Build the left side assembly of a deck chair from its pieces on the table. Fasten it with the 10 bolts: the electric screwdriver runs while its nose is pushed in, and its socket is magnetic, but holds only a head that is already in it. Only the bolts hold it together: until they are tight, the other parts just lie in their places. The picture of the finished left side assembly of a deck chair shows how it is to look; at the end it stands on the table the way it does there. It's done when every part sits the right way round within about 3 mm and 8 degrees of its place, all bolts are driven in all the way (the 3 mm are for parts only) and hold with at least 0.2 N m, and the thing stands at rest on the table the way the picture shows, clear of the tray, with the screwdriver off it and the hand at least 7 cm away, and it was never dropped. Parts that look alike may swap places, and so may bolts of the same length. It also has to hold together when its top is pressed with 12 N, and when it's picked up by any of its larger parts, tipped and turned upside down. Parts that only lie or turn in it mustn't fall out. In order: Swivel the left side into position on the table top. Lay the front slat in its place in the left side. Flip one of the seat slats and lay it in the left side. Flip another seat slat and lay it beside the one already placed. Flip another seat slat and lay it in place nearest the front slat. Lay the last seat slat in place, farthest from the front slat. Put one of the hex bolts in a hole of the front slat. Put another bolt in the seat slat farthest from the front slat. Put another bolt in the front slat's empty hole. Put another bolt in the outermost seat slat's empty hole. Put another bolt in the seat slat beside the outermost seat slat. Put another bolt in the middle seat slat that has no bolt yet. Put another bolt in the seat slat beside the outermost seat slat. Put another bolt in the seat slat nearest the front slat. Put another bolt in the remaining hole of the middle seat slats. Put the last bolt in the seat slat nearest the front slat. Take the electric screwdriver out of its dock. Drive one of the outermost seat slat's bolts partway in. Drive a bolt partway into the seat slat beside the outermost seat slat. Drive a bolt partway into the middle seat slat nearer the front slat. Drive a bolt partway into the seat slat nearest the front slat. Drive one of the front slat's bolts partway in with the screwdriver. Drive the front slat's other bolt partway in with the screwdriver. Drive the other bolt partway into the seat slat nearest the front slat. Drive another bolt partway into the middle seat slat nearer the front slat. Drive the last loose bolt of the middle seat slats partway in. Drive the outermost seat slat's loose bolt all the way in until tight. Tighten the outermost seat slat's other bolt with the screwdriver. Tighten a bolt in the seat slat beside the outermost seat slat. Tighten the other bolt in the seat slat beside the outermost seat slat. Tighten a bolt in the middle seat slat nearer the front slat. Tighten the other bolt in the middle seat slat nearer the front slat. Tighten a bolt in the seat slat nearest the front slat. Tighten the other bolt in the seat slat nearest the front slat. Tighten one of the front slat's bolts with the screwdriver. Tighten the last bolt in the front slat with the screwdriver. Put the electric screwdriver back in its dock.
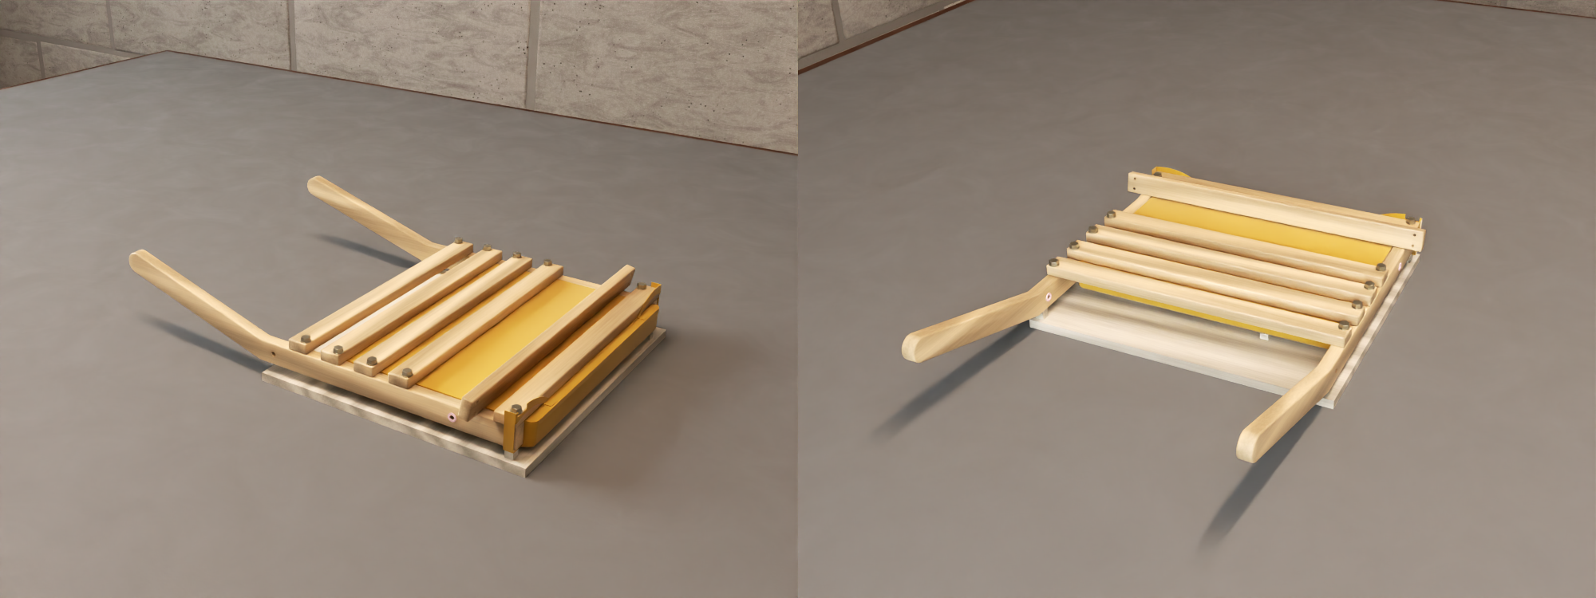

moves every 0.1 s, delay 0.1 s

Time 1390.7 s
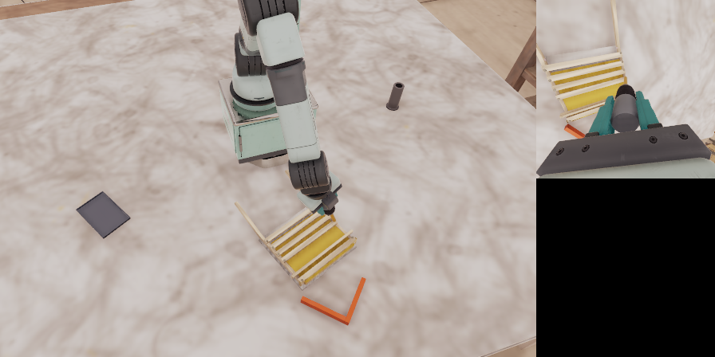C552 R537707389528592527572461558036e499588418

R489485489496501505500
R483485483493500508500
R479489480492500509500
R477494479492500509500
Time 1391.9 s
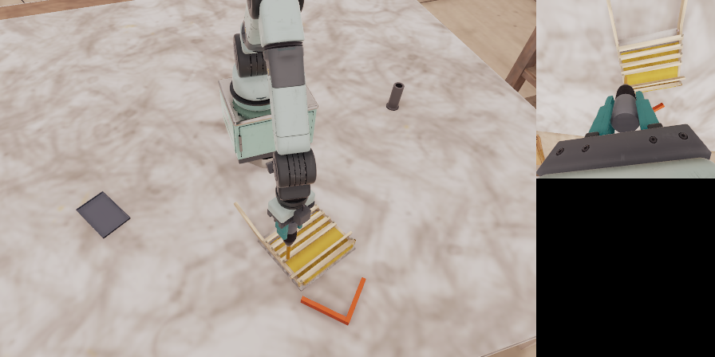C552 R512701366500600501578499562036e502585422

hold
hold
hold
R500499500
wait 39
R499501501
R497505502
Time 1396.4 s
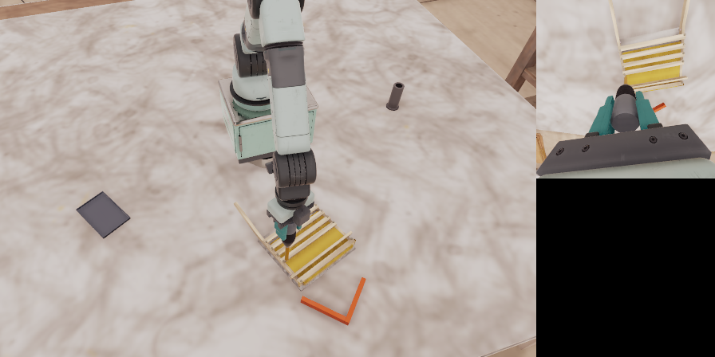C552 R512701366500600501578500562036e503585422

R496508503
R497507502
R497506502
R499504501
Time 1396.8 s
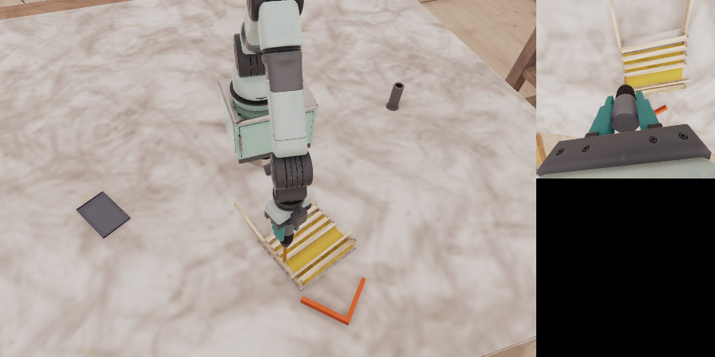C552 R511704367500600501578500562036e502586421

R500502500
R500501499
R500502499
R499506499
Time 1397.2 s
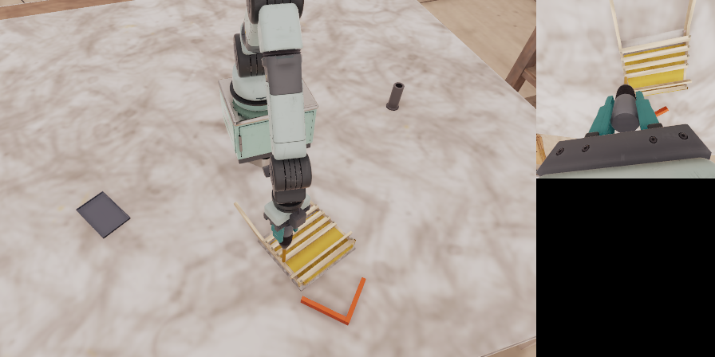C552 R510706367500600501578500562036e502586420

R498507499
R499501500
R501497501
R501497501
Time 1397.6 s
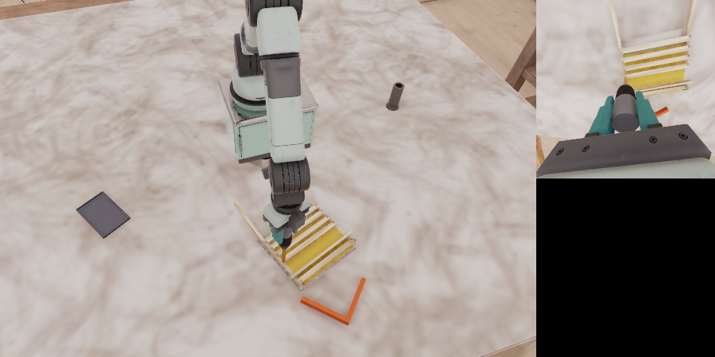C552 R510706367500600501578499562036e502587420

hold
hold
R500498499
hold
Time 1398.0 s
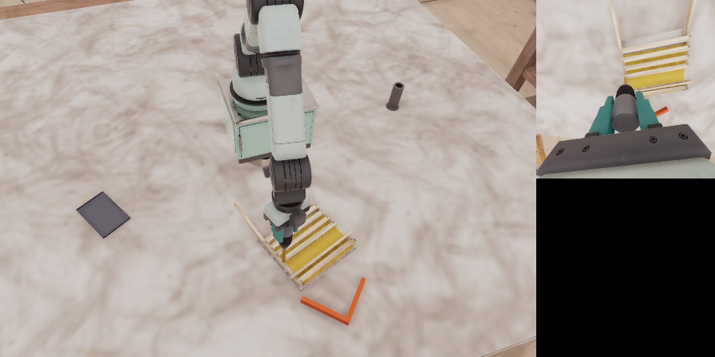C552 R510706367500600501578500562036e502587420

hold
R500498500
hold
hold
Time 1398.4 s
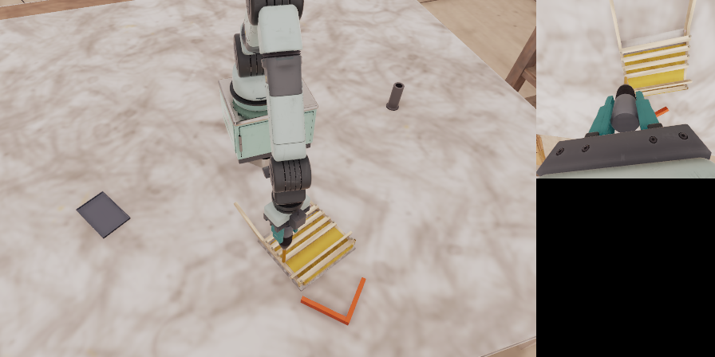C552 R510706367500600501578500562036e502587420

hold
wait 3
R499499499
R498502499
R497507498
